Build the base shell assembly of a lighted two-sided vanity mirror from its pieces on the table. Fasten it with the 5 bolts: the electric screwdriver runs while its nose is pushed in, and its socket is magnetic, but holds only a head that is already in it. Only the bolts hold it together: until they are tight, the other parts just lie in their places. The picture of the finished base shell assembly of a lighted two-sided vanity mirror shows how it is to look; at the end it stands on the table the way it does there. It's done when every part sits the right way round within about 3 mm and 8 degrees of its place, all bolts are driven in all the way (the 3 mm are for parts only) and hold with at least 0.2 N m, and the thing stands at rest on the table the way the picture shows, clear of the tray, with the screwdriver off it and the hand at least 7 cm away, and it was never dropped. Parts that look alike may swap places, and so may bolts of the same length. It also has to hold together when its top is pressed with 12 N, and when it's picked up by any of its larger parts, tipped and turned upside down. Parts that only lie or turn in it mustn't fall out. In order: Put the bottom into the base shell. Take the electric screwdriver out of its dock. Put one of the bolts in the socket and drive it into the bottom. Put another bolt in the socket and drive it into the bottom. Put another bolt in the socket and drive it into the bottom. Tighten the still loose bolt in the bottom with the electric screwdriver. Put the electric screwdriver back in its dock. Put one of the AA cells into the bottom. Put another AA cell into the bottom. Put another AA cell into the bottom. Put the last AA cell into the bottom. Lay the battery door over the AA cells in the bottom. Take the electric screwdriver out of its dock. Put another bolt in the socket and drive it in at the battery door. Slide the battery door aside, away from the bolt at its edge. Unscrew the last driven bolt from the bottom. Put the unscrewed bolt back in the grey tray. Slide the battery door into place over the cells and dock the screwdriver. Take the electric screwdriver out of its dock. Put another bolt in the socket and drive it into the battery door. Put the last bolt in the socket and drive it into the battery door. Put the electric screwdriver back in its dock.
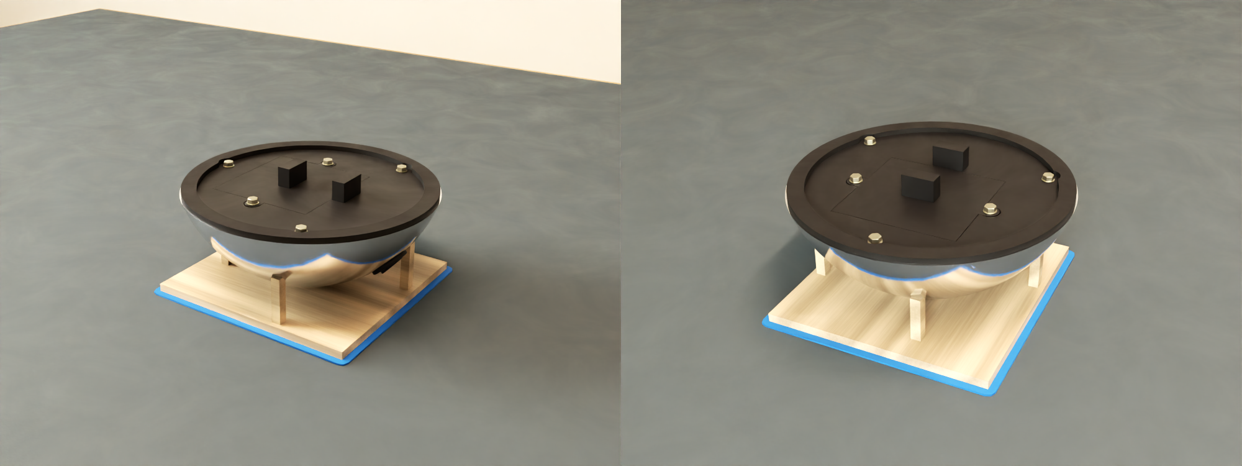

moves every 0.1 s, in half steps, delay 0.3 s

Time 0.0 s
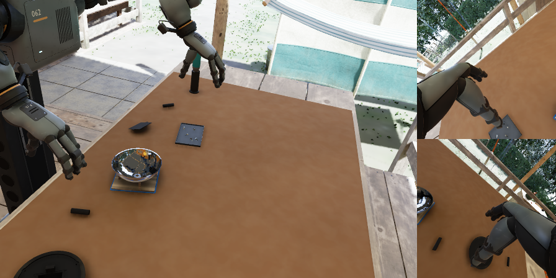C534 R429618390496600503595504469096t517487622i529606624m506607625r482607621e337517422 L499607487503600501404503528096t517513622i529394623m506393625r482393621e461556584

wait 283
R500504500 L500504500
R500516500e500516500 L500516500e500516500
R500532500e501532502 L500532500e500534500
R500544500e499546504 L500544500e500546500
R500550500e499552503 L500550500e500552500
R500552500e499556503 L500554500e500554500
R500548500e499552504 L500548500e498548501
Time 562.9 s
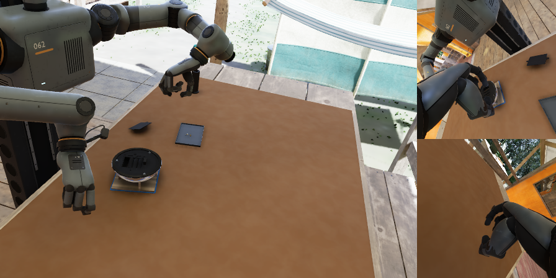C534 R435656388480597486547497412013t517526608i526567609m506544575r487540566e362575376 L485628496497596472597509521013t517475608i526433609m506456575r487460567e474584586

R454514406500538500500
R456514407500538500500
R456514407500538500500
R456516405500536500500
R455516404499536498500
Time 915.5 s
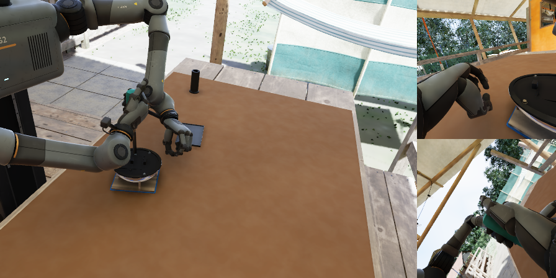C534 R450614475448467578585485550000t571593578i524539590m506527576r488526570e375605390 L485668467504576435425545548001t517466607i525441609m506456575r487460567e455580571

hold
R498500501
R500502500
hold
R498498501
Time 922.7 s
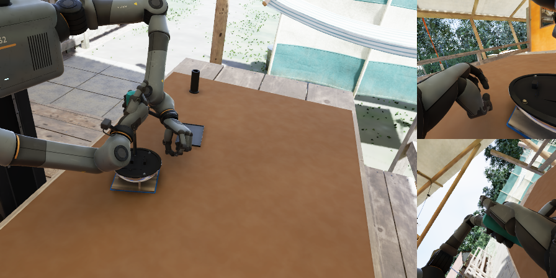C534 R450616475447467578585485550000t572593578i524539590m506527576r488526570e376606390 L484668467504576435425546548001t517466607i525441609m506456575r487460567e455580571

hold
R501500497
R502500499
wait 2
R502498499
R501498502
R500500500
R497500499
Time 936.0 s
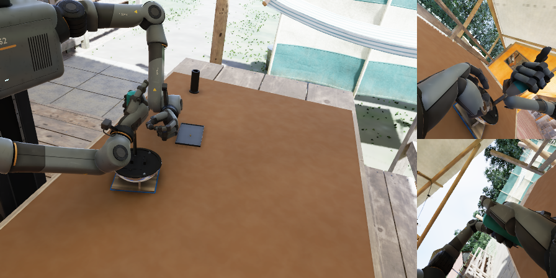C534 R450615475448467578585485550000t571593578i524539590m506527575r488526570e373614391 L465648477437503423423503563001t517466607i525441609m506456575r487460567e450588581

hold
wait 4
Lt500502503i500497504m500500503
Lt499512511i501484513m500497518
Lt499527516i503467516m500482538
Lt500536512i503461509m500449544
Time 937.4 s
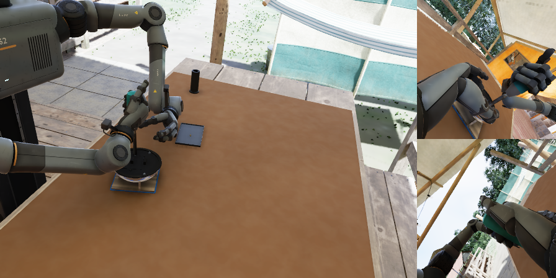C534 R450615475448467578585485550000t571593578i524539590m506527575r488526570e373614391 L465648477435501424424500565079t517502624i529399625m506414624r487460567e451588579

Lm500498499
hold
hold
hold
hold
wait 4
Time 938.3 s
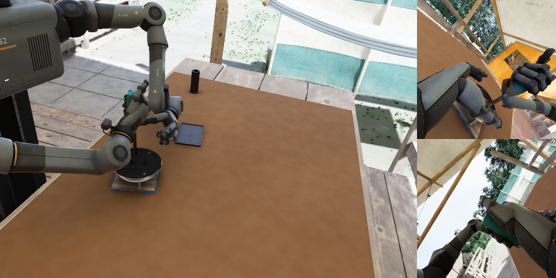C534 R450615475448467578585485550000t571593578i524539590m506527575r488526570e373614391 L465648477435501424424500565096t517513622i529394623m506393625r487460567e451588579

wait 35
L497500497t500491502i499507501m500503500
L485502486t500489502i499509501m500508500
L473504471501500502500t500487502i499510501m500512500
L468506465t500487500i499511500m500512500
L468506465t500490500i499512500m500512500
L478502474t500490500i499511500m500512500e506502487
L483502483502500499500t500489500i499512500m500512500
L487500488t500488500i499512500m500512500
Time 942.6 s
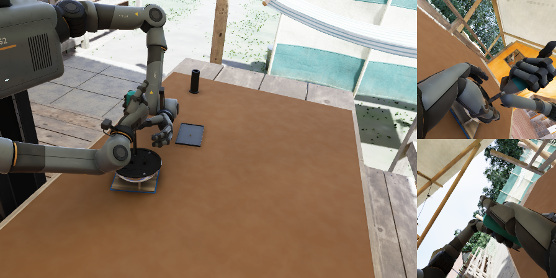C534 R450615475448467578585485550000t571593578i524539590m506527575r488526570e373614391 L459649470435501424424499565072t517496624i528409625m506406625r487460567e452591577

L487500488t500490500i499512500m500512500
L490500491t500491500i500505500m500511500
L494498494t500492500i499505500m500505500
L494498496t500497500i500504500m500505500
L494498496t500500499i500501500m500501500
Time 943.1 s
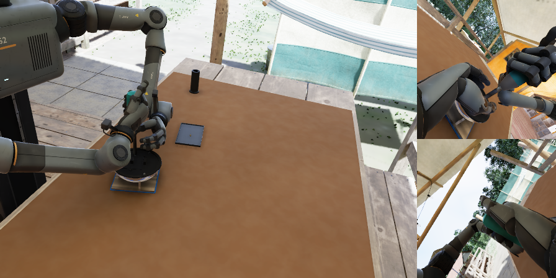C534 R450615475448467578585485550000t571593578i524539590m506527575r488526570e373613391 L456650466435501424424499565041t517482624i526426625m506423625r487460567e453591575

Lt501492498i500505499m500506499r500500499
Lt501483496i499509498m500509497r500500497
L500500500t502477493i499512497m500512496
Lt499505502i500497501m500497501r500500501
Lt499511503
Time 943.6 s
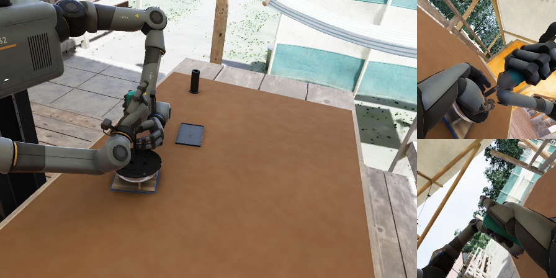C534 R450615475448467578585485550000t571593578i524539590m506527575r488526570e373613391 L454649465435501424424499565027t517475623i526431625m506431625r487460567e453591575

Lt499513503m500492503
Lt500506501m500497501
Lt500501500
L500500500
L502500499m500501500
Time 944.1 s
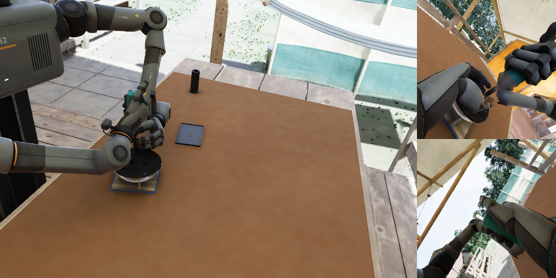C534 R450615475448467578585485550000t571593578i524539590m506527575r488526570e373613391 L454650465435501424424499565025t516474624i525432625m506432625r487460567e453591575

Lt500499500
hold
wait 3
Lt500497500i500503500m500502500
Lt500494500i499506500m500506500
Lt500494500
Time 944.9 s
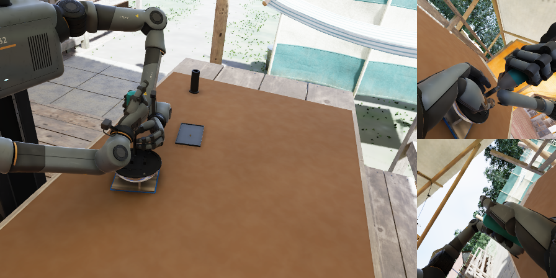C534 R450615475448467578585485550000t571593578i524539590m506527575r488526570e373613391 L455650465435501424424499565026t517475624i525432625m506432625r487460567e453591575

Lt500494500i499506500m500506500
Lt500494500i499506500m500506500
Lt500495500i499506500m500506500
Lt500500499i499507499m500506499
R498500501 Li499507499m500501499
Lt501494498i500502499m500503498
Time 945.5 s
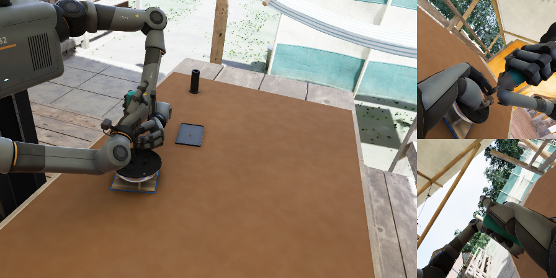C534 R450615475448467578585485550000t571593578i524539590m506527575r488526570e373613391 L455650465435501424424499565011t517468624i525440625m506440625r487460567e453591575

L500500500t501488498i500502499m500504498r500500498
Lt501485496i500504498m500505498r500500497
Lm500505498
Lm500506498r500500497
Lr500500497
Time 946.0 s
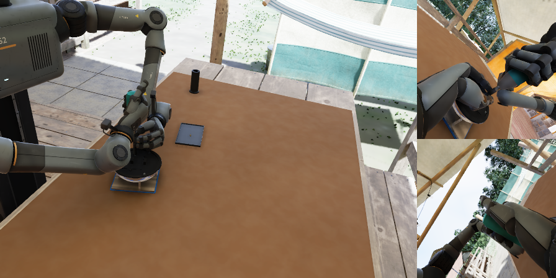C534 R450615475447467578585484550000t571593578i524539590m506527575r488526570e373613391 L455650464435501424424499565006t517467624i524444625m506443625r487460566e453592575

Lr500500497
Li500505498r500500497
Lr500500497
hold
Lr500499498
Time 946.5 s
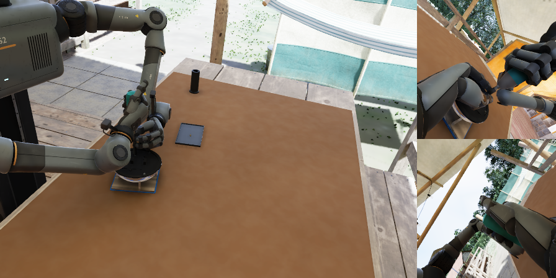C534 R450615475447467578585484551000t571593578i524539590m506527575r488526570e373613391 L454649464435501424424499565005t516465624i524444625m506444625r487460561e453592575

Lt502488497
Lr500499499
Lr500499499
Lr500499499
Lr500499499
Lr500499499
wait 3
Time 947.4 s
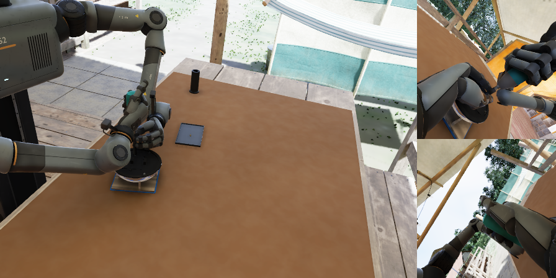C534 R450615475447467578585484551000t571593578i524539590m506527575r488526570e373613391 L454650464435501424424499565004t517465624i524445625m506444625r486457556e453592575

Lm500505497
hold
hold
hold
hold
hold
hold
hold
hold
Lt503488496
Li500504499
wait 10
R500500500500502500500 Lt502488497
hold
hold
Lt502488496
hold
Lm500505498
hold
hold
L503500503t503478492i499509496m500510495r500500502
L501500502t505467485i499515493m500515492
Lt505465482i499517492m500517490r500500501
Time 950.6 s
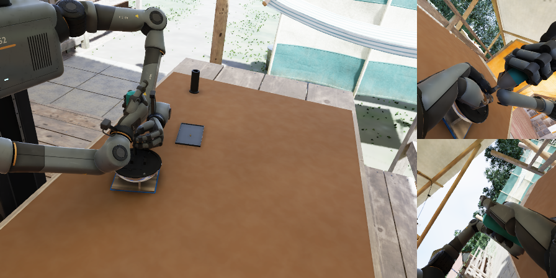C534 R450615475448467579585484550000t571593578i524539590m506527575r488526570e372614391 L454650464435501424424499565004t517465624i524445625m506444625r486457556e453592575

Lt505467483m500516491
Lt505471485i499516493m500512493r500500499
Lt505473486
Lt506472486
Lt506471485i499516492
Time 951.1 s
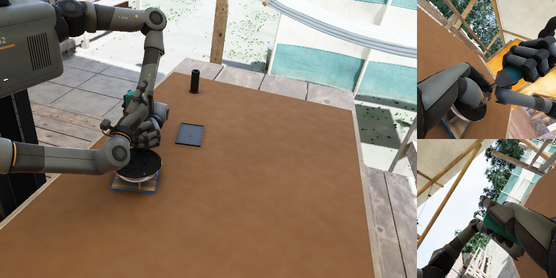C534 R450615475447467578585484550000t571593578i524539590m506527575r488526570e373614391 L452649463434501425425499566000t516457622i524448623m506450622r486457557e454592575

hold
hold
Lm500511494
hold
hold
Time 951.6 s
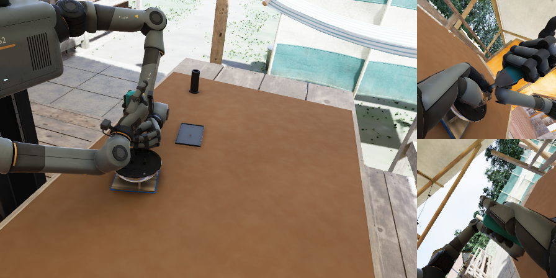C534 R450615475447467578585484550000t571593578i524539590m506527575r488526570e373614391 L452649463434501424424499566000t516458622i524448623m506450622r486457557e453592575

Li499516492
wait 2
L516502509i499517492
L513502508
hold
L513502506
L511500507
L508500506
Lm500511493
hold
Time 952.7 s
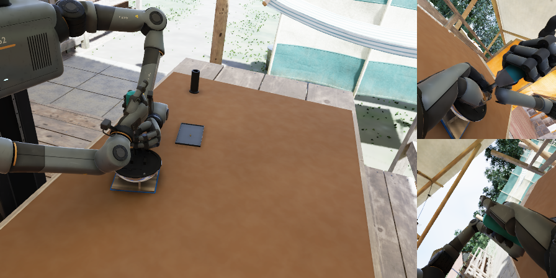C534 R450615475447467578585484550000t571593578i524539590m506527575r488526570e373614391 L452649463435501424424499565000t516457622i524449623m506451622r486457557e453592575

hold
Lt505472486
hold
L511500507500498500500
L511500507500494500500m500511493
L509500507500488500500
L509500507500484500500
L507500508500482500500
L508500510499482498500i499517492
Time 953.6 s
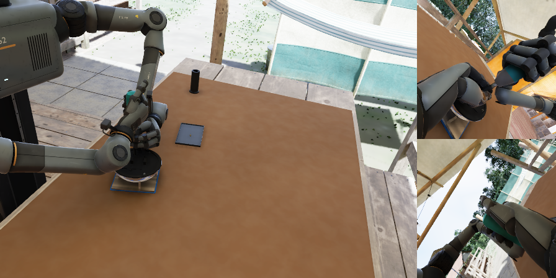C534 R450615475448467578585484550000t571593578i524539590m506527575r488526570e373614391 L452649463436501423423498564000t516457622i524448623m506451622r486457557e453592575

L508500510499484498500
L510500509500488500500
Li498518491
L510500509
hold
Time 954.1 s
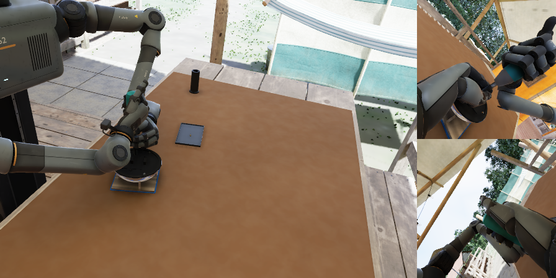C534 R450615475447467578585484550000t571593578i524539590m506527575r488526570e373614391 L452649462447501415415499553000t516456622i524448624m506451622r486457557e451593579

hold
hold
hold
hold
hold
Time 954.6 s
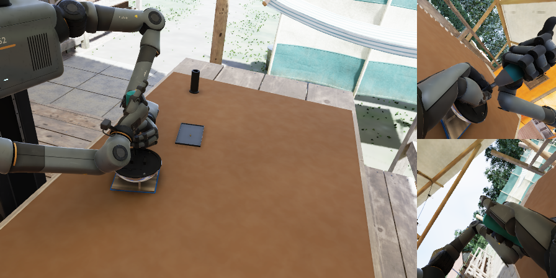C534 R450615475447467578585484550000t571593578i524539590m506527575r488526570e373614391 L452649462449501414414499551000t516456622i524448624m506451622r486457557e451594579

hold
hold
Lt505473486
hold
hold
hold
Li498519491
hold
hold
Lm500512493
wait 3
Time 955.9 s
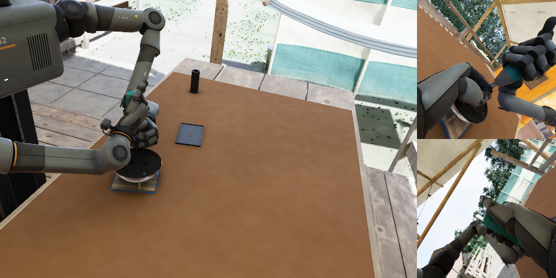C534 R450615475447467578585484550000t571593578i524539590m506527575r488526570e373614391 L452649462449501414414499551000t516456622i524448624m506451622r486457557e451594579

hold
hold
hold
Li498519490
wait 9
Lt502486495i499510496m500506497
Lt500501500i500501500m500501500
Li500499500m500499500
Lt500501499i500499499m500499499
Lt500500499i500499499m500498499
R500498500 Lt500501499i500499499
Lt500509500i501491500m500490499r500501504
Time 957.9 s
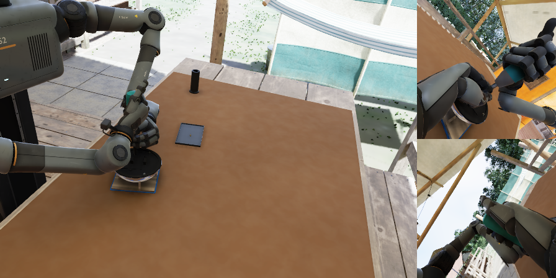C534 R450615475448467578585484550000t571593578i524539590m506527575r488526570e373614391 L452649463449501414414499551000t516460623i524446625m506449624r486457557e451593579

Lt501515501i501486501m500485500r500502506
Lt501514501i501487501m500484500r500502507
Lt501506501i500495501m500492501r500501505
Lm500499501r500500504
Lm500503501
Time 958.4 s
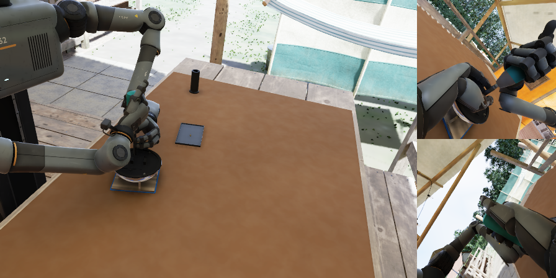C534 R450615475448467579585484550000t571593578i524539590m506527575r488526570e372614391 L453649464450501414414499550019t517471623i525435624m506436623r487459561e451593580

Lt500499500
hold
hold
hold
hold
hold
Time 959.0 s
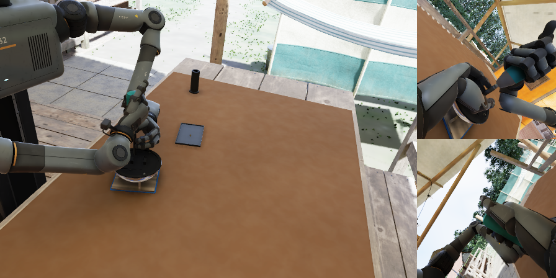C534 R450615475448467579585484550000t571593578i524539590m506527575r488526570e372614391 L453649463450501414414499550025t517474623i525433625m506433625r487459566e451593580

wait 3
L500500500500502500500
L504500501500508500500
L507500502499514498500
L507500502499516498500
L505498502500516500500
L508498504500516500500
L507500502500514500500
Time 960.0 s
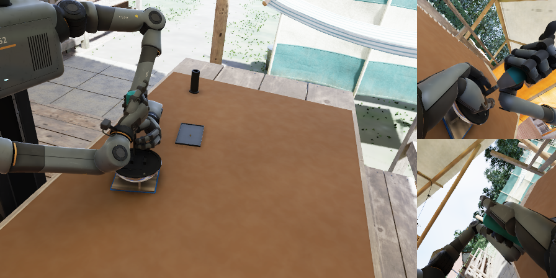C534 R450615475448467579585484550000t571593578i524539590m506527575r488526570e372614391 L454650464444501417417499556025t517474623i525433625m506433625r487459566e452593578

L503500501
hold
hold
hold
hold
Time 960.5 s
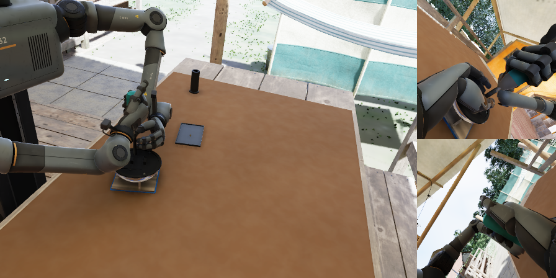C534 R450615475448467579585484550000t571593578i524539590m506527575r488526570e372614391 L455650465435501424424499565025t517474623i525433625m506433625r487459566e453592576

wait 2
Li500502500m500501500
Lt500496500i499507500m500505500
Lm500505500
Lt500496500i499507499m500506499
Lt500496500i499507499m500506499
Lt500496500i499506500m500505500
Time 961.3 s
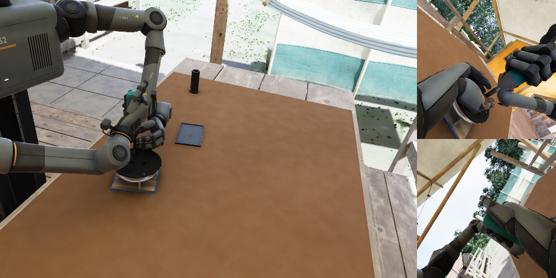C534 R450615475448467579585484550000t571593578i524539590m506527575r488526570e372614391 L455649465435501424424499565019t517472623i525437625m506436625r487459566e453592576

Lt500496500i500505500m500504500
R500500500 Lt499500500i500501500m500499500
Lt500496499i500502499m500501499
Lt501492498i500504498m500503498r500500497
Lt501490497i500506497m500505498
Lr500500497
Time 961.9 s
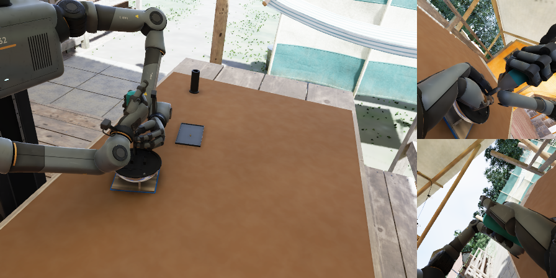C534 R450615475448467579585484550000t571593578i524539590m506527575r488526570e372614391 L455649465435501424424499565009t517468624i524443625m506442625r487459566e453592576

Lt501490497i499507498r500500497
hold
Lr500500497
Lr500500497
hold
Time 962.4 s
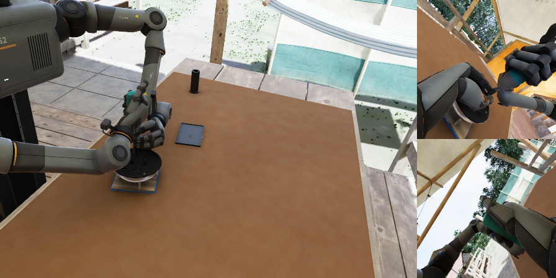C534 R450615475448467579585484550000t571593578i524539590m506527575r488526570e372614391 L455649465435501424424499565007t517466623i524444625m506443624r487459562e453592576

Lt502486496i499509497m500507498r500499498
Lt502483494i499510496m500508497r500499498
Lt503482494i499511496
Lm500508496r500499499
Lr500499499
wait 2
